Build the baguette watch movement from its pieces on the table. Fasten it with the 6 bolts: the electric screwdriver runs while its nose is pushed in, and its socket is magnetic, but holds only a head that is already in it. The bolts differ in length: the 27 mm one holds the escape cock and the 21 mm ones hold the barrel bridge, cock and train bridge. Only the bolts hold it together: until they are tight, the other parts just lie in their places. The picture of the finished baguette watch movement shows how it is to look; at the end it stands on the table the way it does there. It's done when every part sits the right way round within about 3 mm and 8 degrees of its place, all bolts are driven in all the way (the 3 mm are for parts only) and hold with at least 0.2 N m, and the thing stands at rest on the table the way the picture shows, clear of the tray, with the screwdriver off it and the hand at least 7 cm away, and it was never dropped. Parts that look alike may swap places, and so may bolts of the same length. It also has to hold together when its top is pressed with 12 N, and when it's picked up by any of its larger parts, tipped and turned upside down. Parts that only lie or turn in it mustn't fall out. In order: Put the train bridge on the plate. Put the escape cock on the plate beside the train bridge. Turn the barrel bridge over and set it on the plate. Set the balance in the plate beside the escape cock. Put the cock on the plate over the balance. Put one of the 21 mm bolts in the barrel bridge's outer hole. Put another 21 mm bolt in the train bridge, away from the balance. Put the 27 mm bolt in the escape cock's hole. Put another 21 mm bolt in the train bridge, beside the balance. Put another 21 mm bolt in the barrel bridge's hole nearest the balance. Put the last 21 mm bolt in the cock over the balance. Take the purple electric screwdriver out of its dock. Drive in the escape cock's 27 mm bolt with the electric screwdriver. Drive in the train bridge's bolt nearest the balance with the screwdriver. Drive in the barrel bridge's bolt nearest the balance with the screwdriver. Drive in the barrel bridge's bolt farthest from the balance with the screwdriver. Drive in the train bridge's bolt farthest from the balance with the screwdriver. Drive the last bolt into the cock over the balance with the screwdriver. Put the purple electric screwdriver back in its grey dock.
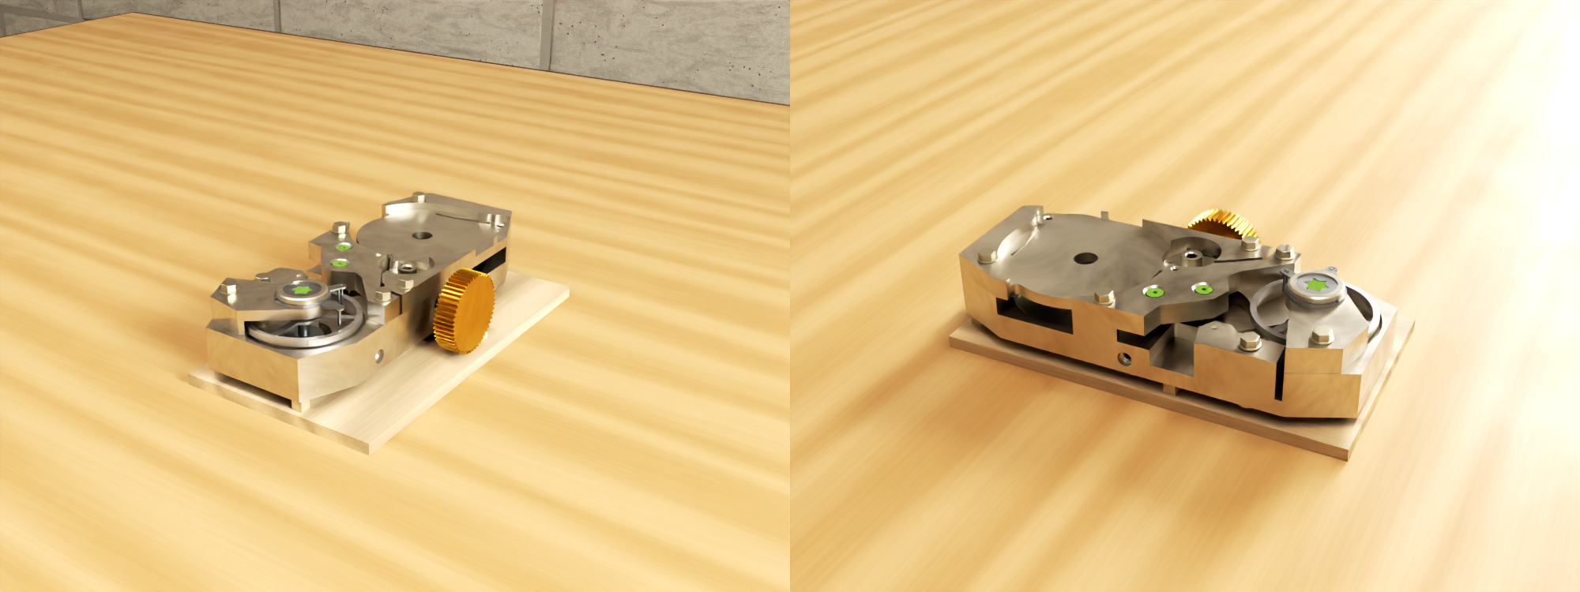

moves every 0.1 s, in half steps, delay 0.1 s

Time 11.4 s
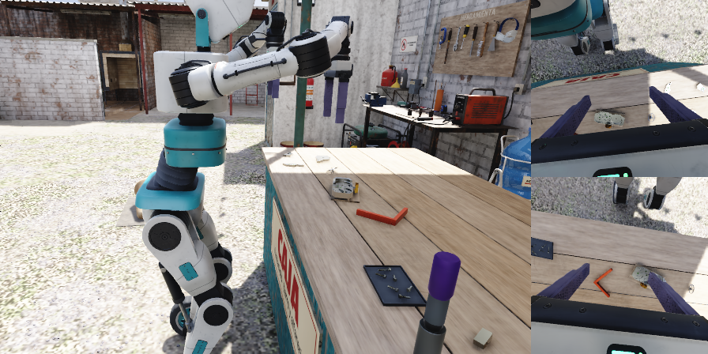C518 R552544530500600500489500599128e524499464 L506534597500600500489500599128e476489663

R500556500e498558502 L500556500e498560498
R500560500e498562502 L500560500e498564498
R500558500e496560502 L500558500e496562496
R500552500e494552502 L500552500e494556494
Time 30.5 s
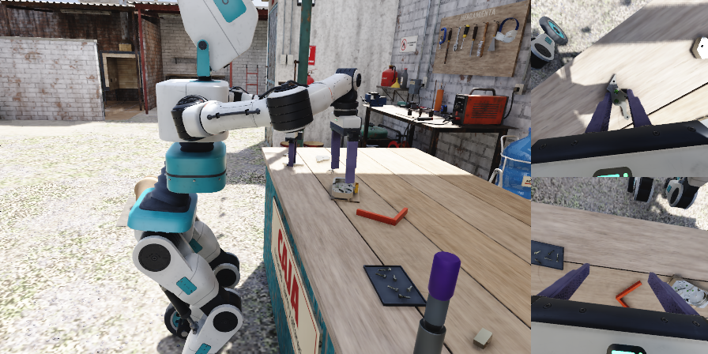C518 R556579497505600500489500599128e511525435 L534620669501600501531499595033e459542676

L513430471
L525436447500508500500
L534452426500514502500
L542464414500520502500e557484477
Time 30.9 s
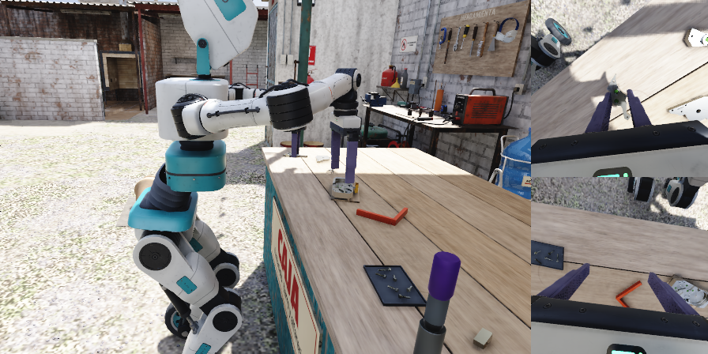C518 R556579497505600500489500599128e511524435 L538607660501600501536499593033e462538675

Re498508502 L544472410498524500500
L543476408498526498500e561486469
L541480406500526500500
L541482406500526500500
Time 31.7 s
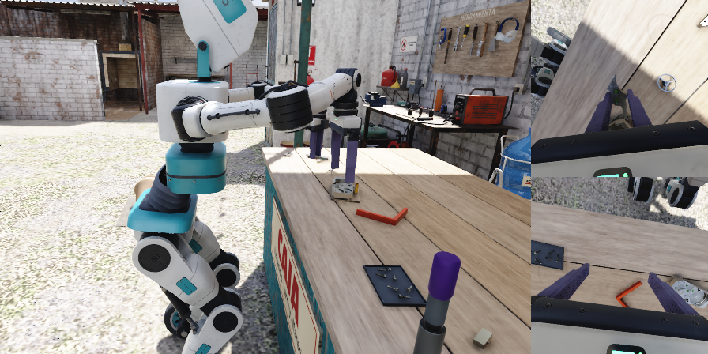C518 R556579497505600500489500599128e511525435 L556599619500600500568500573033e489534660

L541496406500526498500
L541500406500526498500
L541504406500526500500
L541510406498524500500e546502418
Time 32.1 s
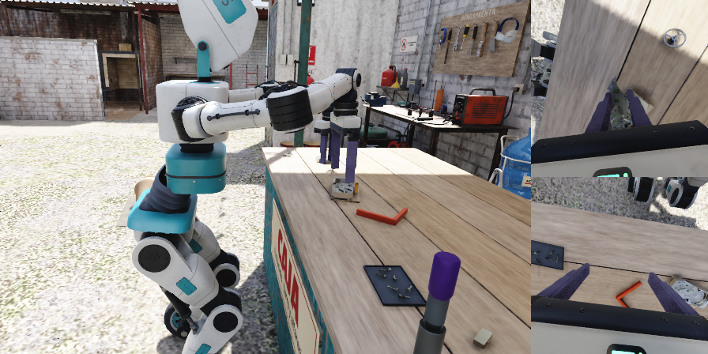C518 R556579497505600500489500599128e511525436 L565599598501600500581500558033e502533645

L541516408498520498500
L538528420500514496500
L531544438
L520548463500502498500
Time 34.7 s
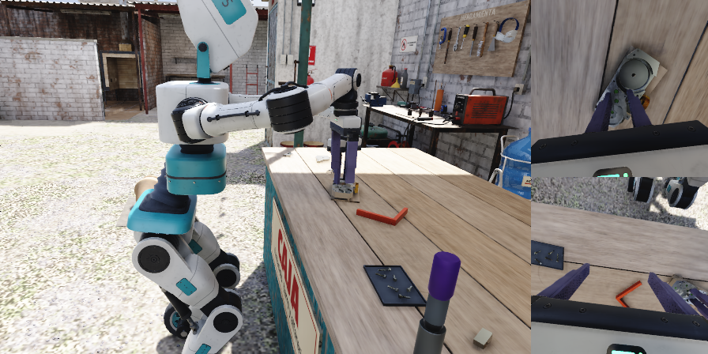C518 R556579497505600500489500599128e511525436 L575612576501600499588499547033e513540620

L500508500
L500506500
L500504500
L500502500
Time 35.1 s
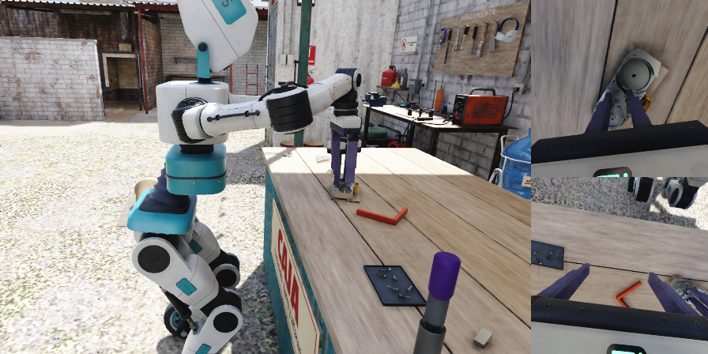C518 R556579497505600500489500599128e511525436 L575614576501600499588499547033e513541620

hold
hold
hold
hold
hold
hold
hold
hold
hold
L500502500
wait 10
L500502498
L500502498500500500514
L500502498500500500506
hold
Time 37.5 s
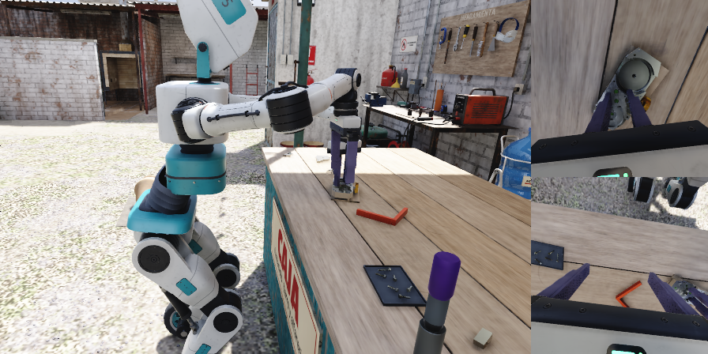C518 R556579497505600500489500599128e511525436 L575614576501600500588499547034e513541620

hold
hold
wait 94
L500498500
L500486500
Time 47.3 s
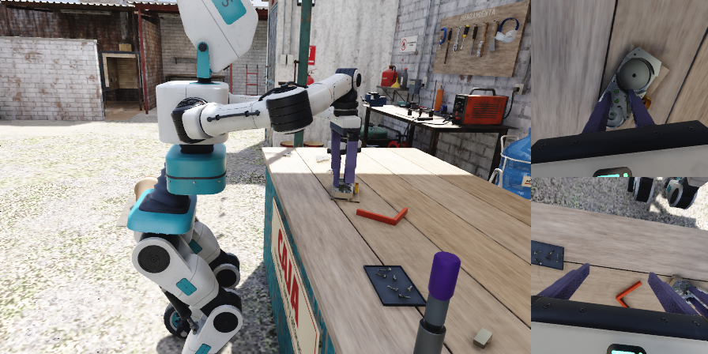C518 R556579497505600500489500599128e511525436 L575614576501600500589499547039e514541620

L498472500e500480502
L492448506
L483428515
L461424530500500498500
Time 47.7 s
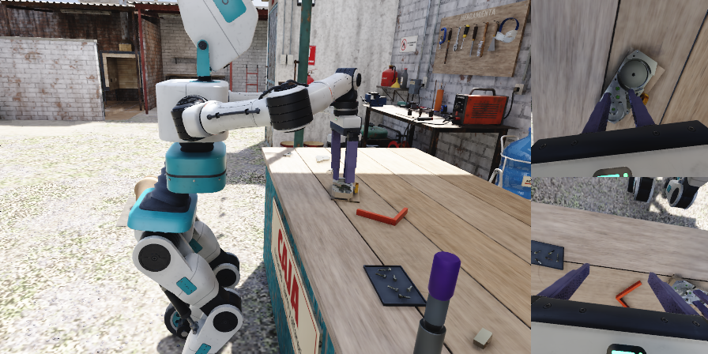C518 R556579497505600501489500599128e511524435 L574605577501600500589499547039e513537621

L442430543e466460580
L431440556500500498500
L425450564500500498500
L423462562500500498500
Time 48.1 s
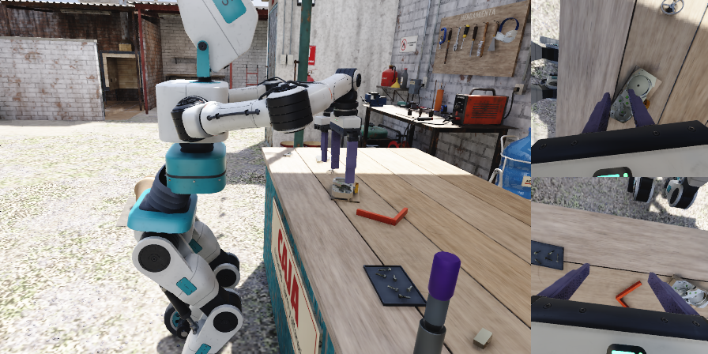C518 R556579497505600501489500599128e511525435 L562591587505600500589496546039e506529637

L425470556
L442478543500500500500
L461486530e468490532
L479496515
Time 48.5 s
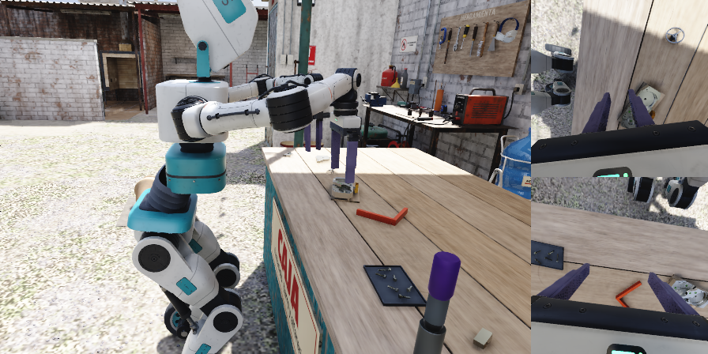C518 R556579497505600501489500599128e511525435 L548584598507600499588494547039e495527653

hold
L500500500
hold
hold
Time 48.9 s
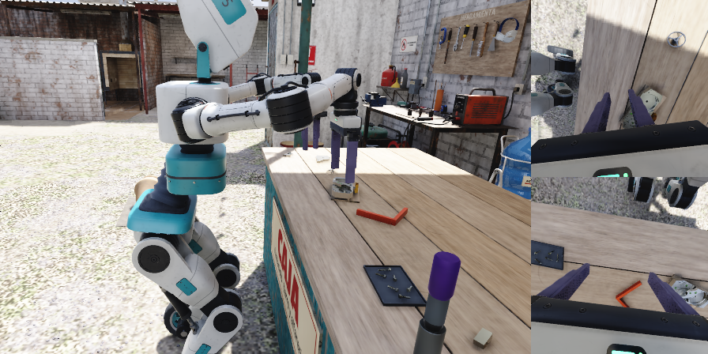C518 R556579497505600501489500599128e511525436 L546584599506600499588495546039e492526655

R500500504 L498500502 B502500506
R505500516500496500500 L493500514500496500500 B508500520
R512500535500492500500 L484502533500492500500 B515500536
R517502551500488500500 L476502545500488502500 B521501550
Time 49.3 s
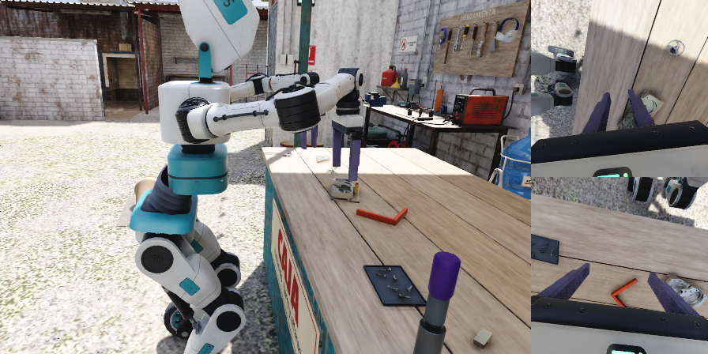C518 R561579504505600501483500599128e516525439 L544584606506600500585495552039e490526658

R515502555500488500500 L472500545500488502500 B525502560
R508500548500490500500 L472500535500490500500 B527502565
R504500532500492500500 L479502523500494500500 B526501564
R500500510 L492500506 B523501558
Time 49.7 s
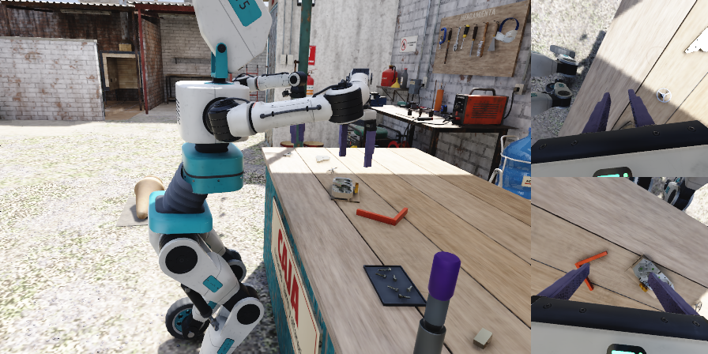C518 R577579542504600502458500591128e546524467 L534584635506600502569495572039e470528673

R499500488500502498500 L506498492500502500500 B518501547
R501500470500508498500 L521498481500506500500 B513501532
R502498452502512500500 L535500470500510500500 B506500514
R503500442502512500500 L542500464500512500500
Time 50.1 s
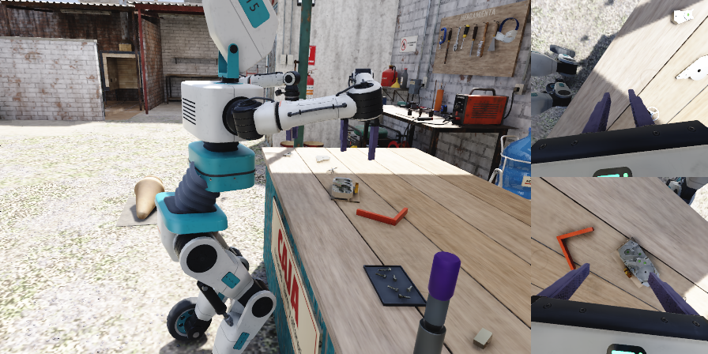C518 R583579558504600502449500586128e564524485 L531584647506600502561495579039e460528678

R501500446500510500500e490498450 L538498464502512500500e545490480
R500500466500508500500 L525498479502508500500
R501500486 L512502493
hold
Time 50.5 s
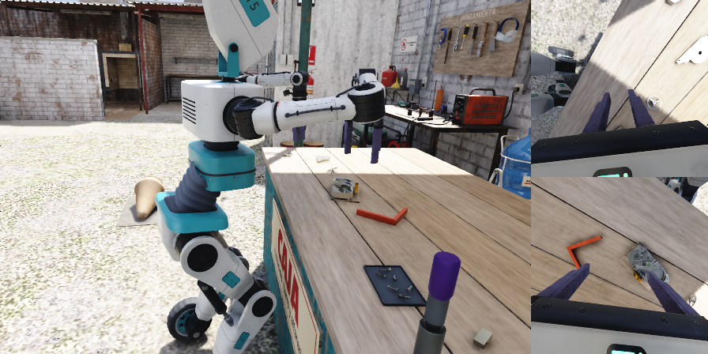C518 R583579548505600503456500590128e562525475 L538584640505600502567495574039e469526675

hold
hold
R500500498 L502500498
hold
R500500500 L500500500
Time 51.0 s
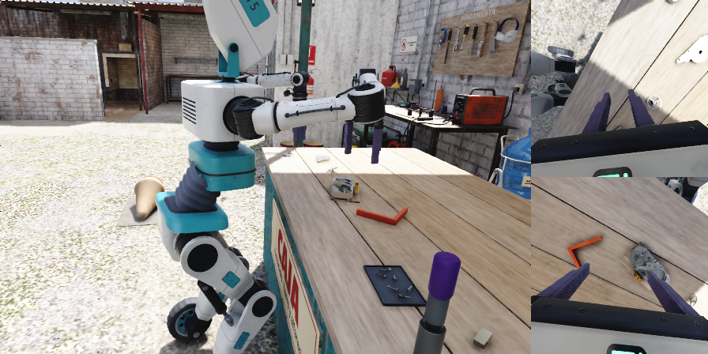C518 R583579548504600503456500590128e562525474 L539584640506600502567495574039e469526675

hold
hold
hold
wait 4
R501500490500500500460
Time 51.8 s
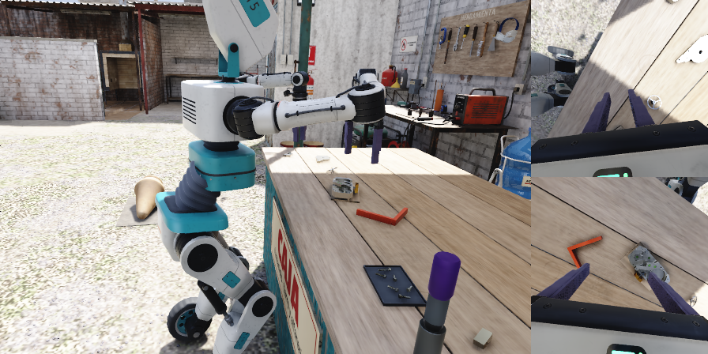C518 R583579548504600503456500590128e562525474 L538584640506600502567495574039e469526675

R503502472500502500460
R505504448500508500460
R510508425500518500500
R511508409500532500460
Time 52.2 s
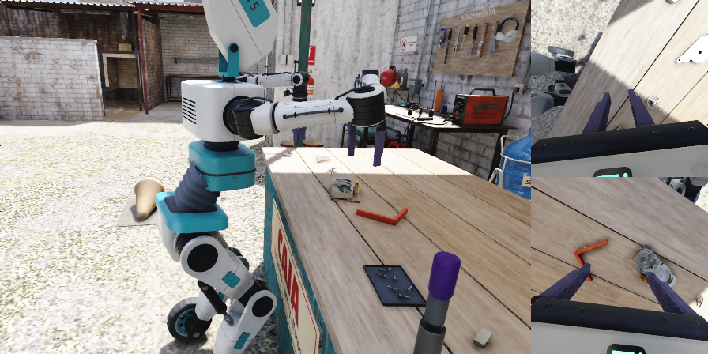C518 R584580540505600502460500592113e560526469 L538584640506600502567495574039e469526675

R511508401500546502460
R511508401500562500465
R511512401500576500500
R513512403500584500500
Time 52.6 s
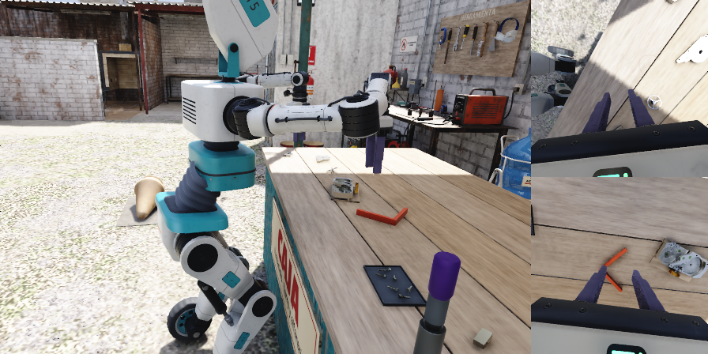C518 R587581518506600501499499600053e552530453 L538584640506600502567495574039e469526675

R511512407500586500500
R511510409500586498500
R511510407502586496500
R511512407502586496500
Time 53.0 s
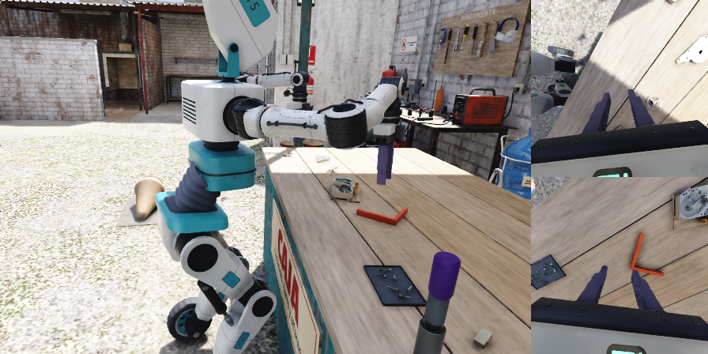C518 R590584498506600499560497580053e543534441 L538584640506600502567495574039e469526675

R511512409502586498500
R512512411502588496500
R508514414502588494500
R508514412502586494500
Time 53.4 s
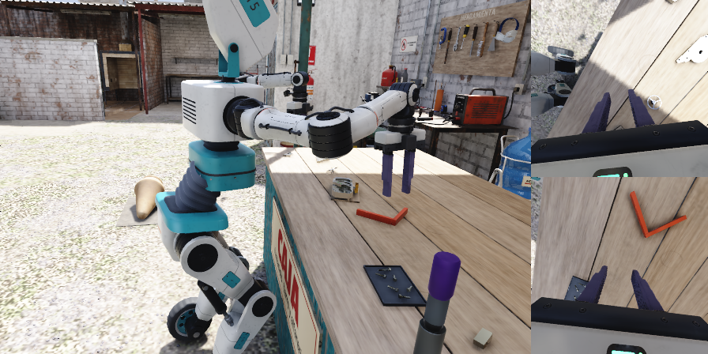C518 R592587478508600496597494525053e533537433 L538584640506600502567495574039e469526675

R510512409502586494500
R511512409504586494500
R510510411504586492500
R510510411504586492500e473512487
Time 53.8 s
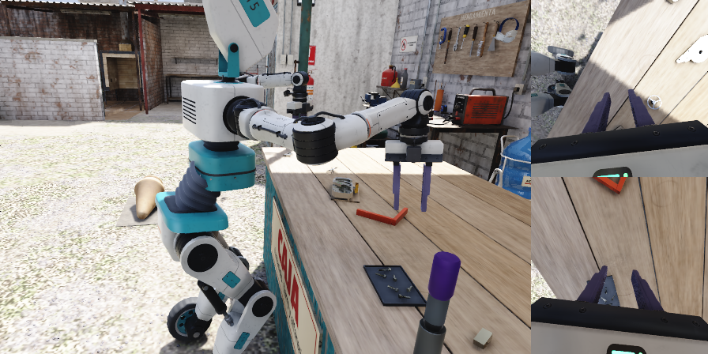C518 R594590458508599493591490460053e525539428 L538584640506600502567495574039e469526675

R511512409502586492500
R511514409504586492500
R510514411503586490500
R508516412503586488500e484510493
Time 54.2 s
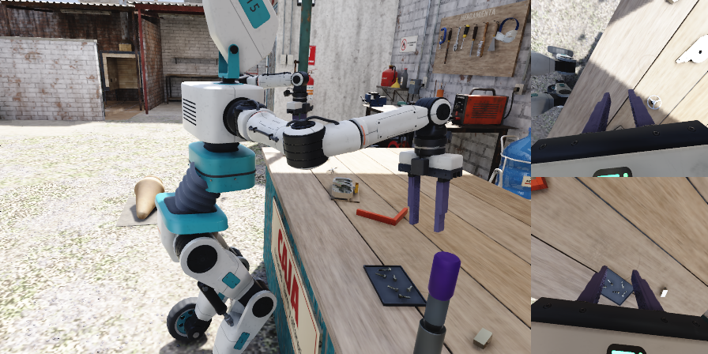C518 R596592438509599491547488412053e519541426 L538584640506600502567495574039e469527674

R508518412503586488500 Le500496500
R510520411503586488500e494506498
R512520411503586488500 Le500494502
R513522409505582488500e506506504
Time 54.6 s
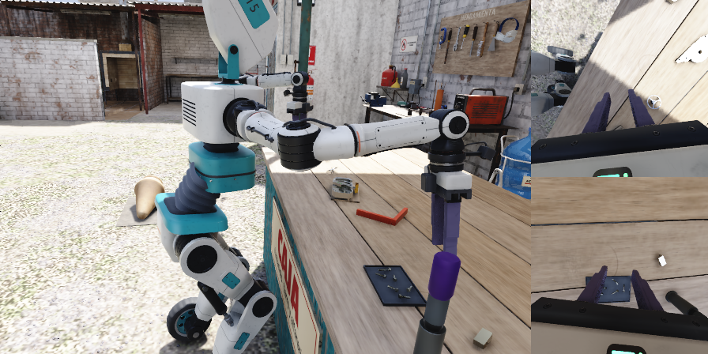C518 R598597418510599487482489402053e517542425 L538585640506600502567495574039e469527674

R511524407505578488500 Le500496500
R509530403503568490500e516506507
R511530403501554490500
R512538413502538492500
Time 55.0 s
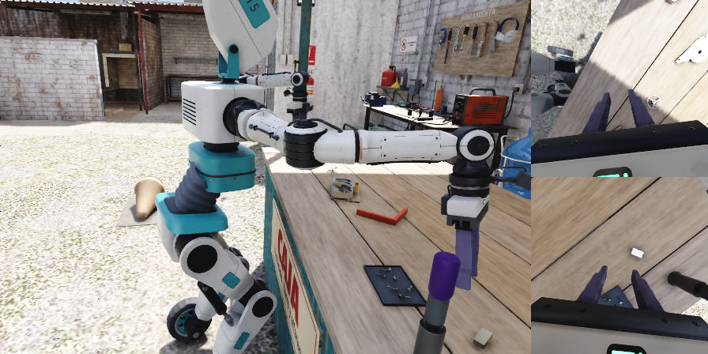C518 R600602397510598486432497427053e520541426 L538584640506600502567495574039e469527674

R514546427500524496500e547488524
R511546447498512498500
R509540476
R504528494
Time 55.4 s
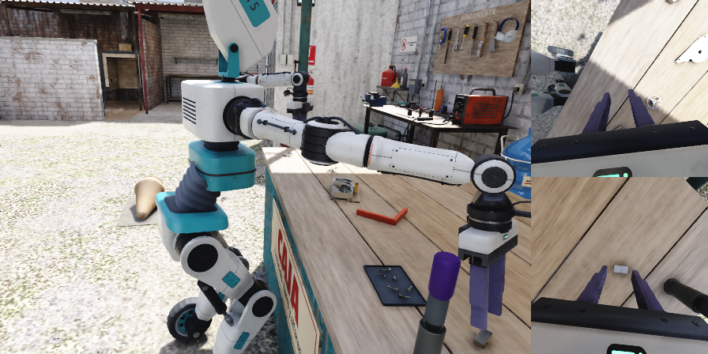C518 R602612383510598485421499439053e529540431 L539584640506600502567495574039e469526674

R502512500
hold
hold
hold
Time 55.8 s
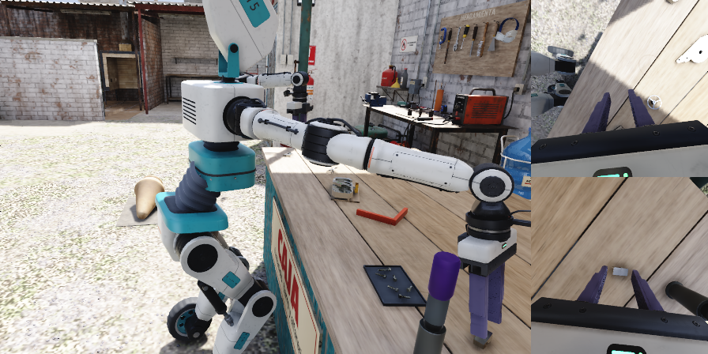C518 R603614383511598484421499439053e530541431 L538584640506600502567495574039e469526674

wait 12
R500510500
R500524500
R500530500500500498500
R498526500
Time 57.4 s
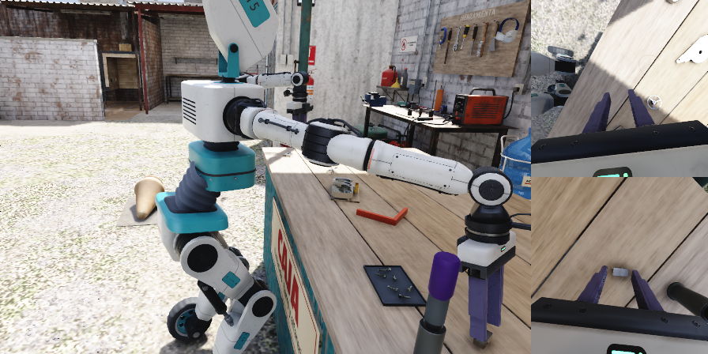C518 R603617383511598484421499438053e530541431 L538584640506600502567495574039e469526674

R498518500
R500512500
R500508500
hold
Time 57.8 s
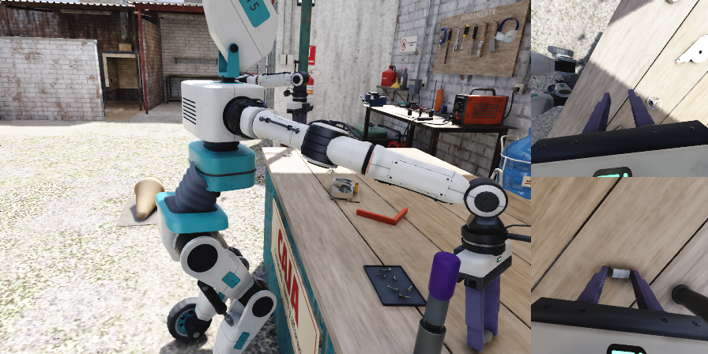C518 R602621383512598484421500438053e530542431 L538584640506600502567495574039e469526674

hold
R500500500500500500460
R500500500500500500460
R500500500500500500460
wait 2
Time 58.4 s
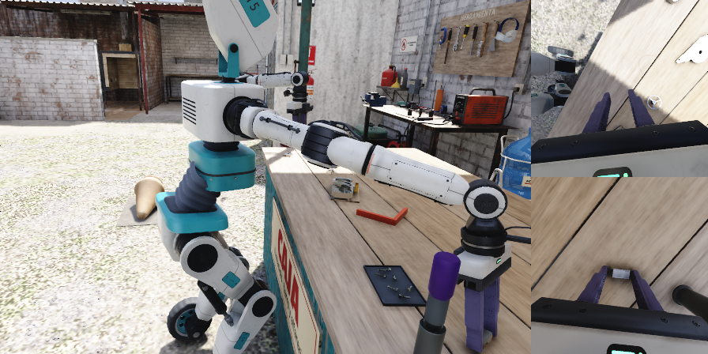C518 R602622383512598484421500438047e530542431 L538584640506600502567495574039e469526674

R502500500500500500490
R500500500500500500490
R500500500500500500490
hold
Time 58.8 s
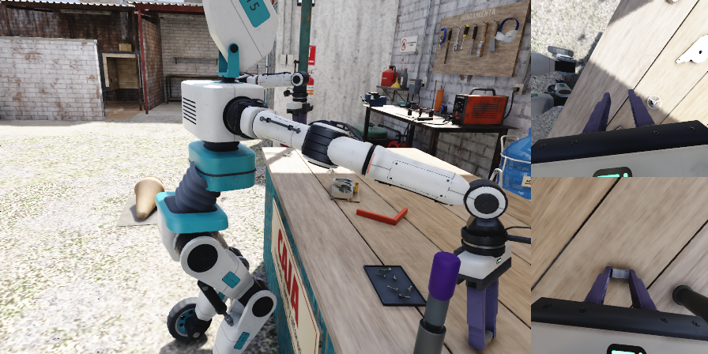C518 R602622383512598484421500438039e531542432 L538584640506600502567495574039e469526674

hold
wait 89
R500490500
R500470500
R497452514
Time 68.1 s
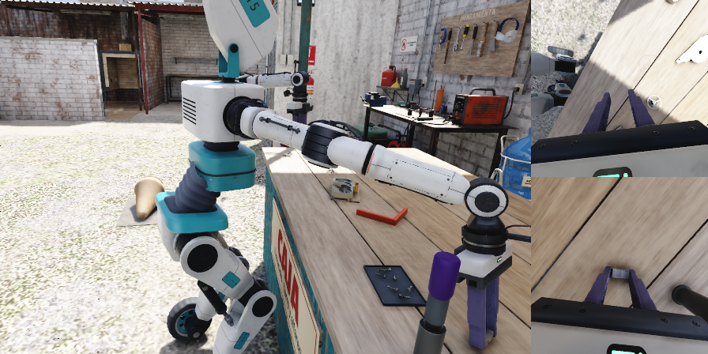C518 R603620383512598484421500438039e530542431 L538584640505600502567495574039e469526674

R494442538500496500500
R487444561500492502500
R480456583500486504500
R479468595502476504500
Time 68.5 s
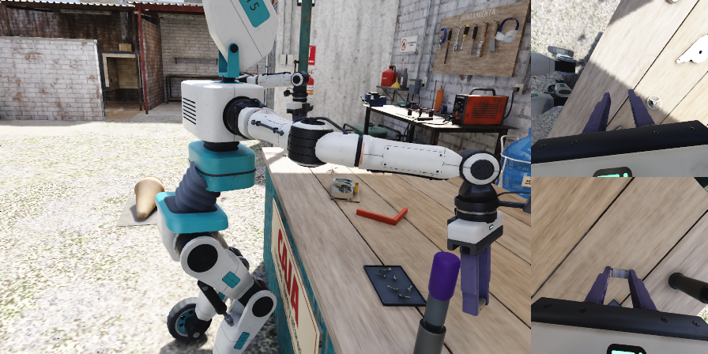C518 R601608393512598484424499435039e522540427 L538584640505600502567495574039e469526674

R477474599502468506500
R475478601504460508500e471506489
R477482601504452508500
R477482601504446506500
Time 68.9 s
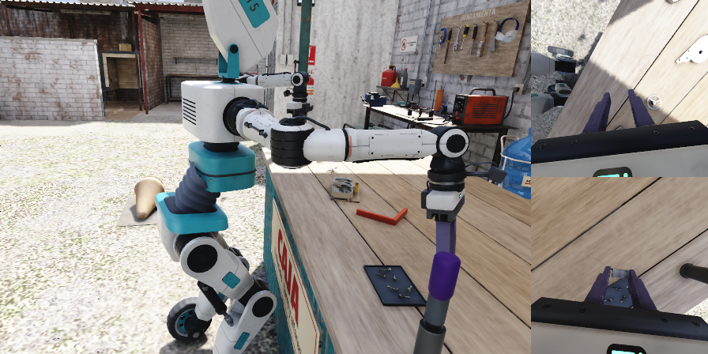C518 R596602414512598488443497418039e513540423 L538584640505600502567495574039e469527674

R479484603504444506500
R479486603504442506500
R479488603504442506500
R477490603504442504500e508506502 L503500490500502498491
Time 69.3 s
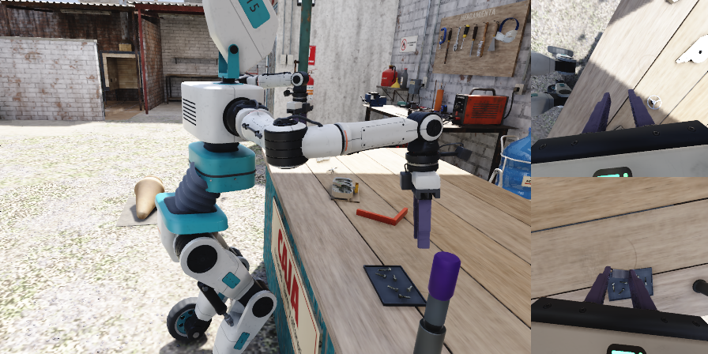C518 R591598436513599495482497402039e510540422 L538584640505600502567495574039e469527674

R479488603504442504500 L508500470498502494500
R481488601502442502500 L513502449495510478500e490500506
R483490601504442502500e522498507 L519504435494520456500
R481490601504442500500 L519502433495530440500
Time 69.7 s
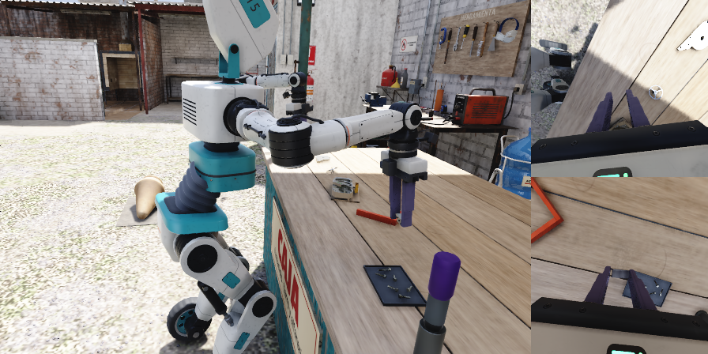C518 R587596459512599501526498403039e512540423 L541584632517598499570488570030e469527675

R479488601504442498500 L519502439499538436500e429534530
R477486601504444496500e531496512 L517498443505542436500
R475490603504444496500 L515500443509544437500
R475490603502444496500 L515500443513548439500
